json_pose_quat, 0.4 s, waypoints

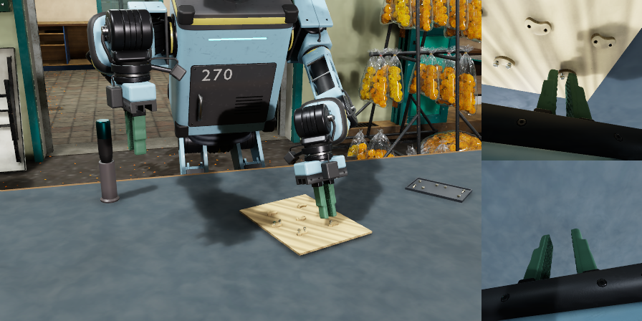R 681 -321 238, 1 0 -100, 96 27 1, 26. L 638 92 37, 32 9 -94, -27 96 1, 12. Base. Camera 1589 -350 513, -92 23 -32, 24 97 0
{"right": {"position": [0.681, -0.321, 0.238], "rotation": [0.006, 0.605, 0.796, 0.003], "gripper": 0.026}, "left": {"position": [0.638, 0.092, 0.037], "rotation": [0.167, -0.131, 0.977, 0.026], "gripper": 0.012}, "base": [0.000, 0.000, 0.000]}

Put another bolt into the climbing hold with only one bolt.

{"right": {"rotation": [0.006, 0.604, 0.797, 0.003]}, "left": {"position": [0.620, 0.172, 0.060], "rotation": [0.183, -0.309, 0.929, -0.090], "gripper": 0.013}}
